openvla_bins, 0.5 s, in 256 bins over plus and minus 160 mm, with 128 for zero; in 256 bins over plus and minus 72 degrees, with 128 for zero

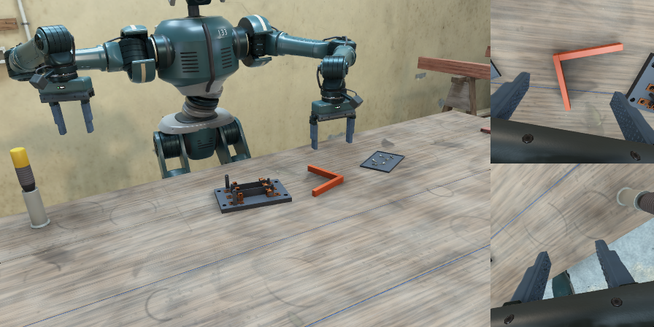R -416 -86 946, 7 92 39, -100 8 -1, 56. L 249 -63 1101, 6 91 40, -95 18 -26, 100. Base. Camera 529, -6 -92 -40

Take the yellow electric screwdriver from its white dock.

59 134 124 128 125 127 130 207 104 156 127 124 127 255 128 128 128
